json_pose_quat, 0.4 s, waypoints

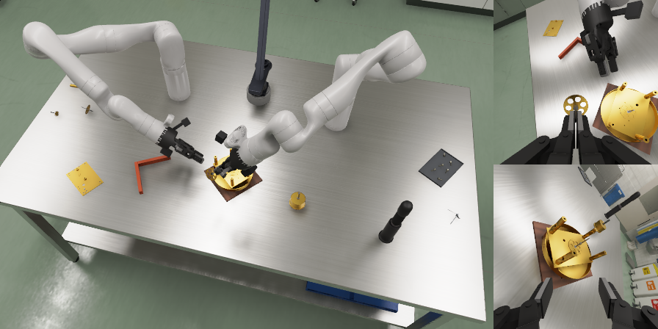R 413 -120 94, 7 86 -50, 66 33 67, 60. L 519 3 217, 0 -62 -79, -94 28 -21, 1. Camera 1139 257 1235, -54 -15 -83, -25 97 -1
{"right": {"position": [0.413, -0.120, 0.094], "rotation": [0.145, -0.323, -0.804, -0.477], "gripper": 0.060}, "left": {"position": [0.519, 0.003, 0.217], "rotation": [0.187, 0.539, -0.777, 0.268], "gripper": 0.001}}

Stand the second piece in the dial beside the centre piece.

{"right": {"position": [0.408, -0.101, 0.078], "rotation": [0.173, -0.354, -0.773, -0.497]}, "left": {"position": [0.494, 0.023, 0.216], "rotation": [0.171, 0.638, -0.726, 0.192], "gripper": 0.000}}
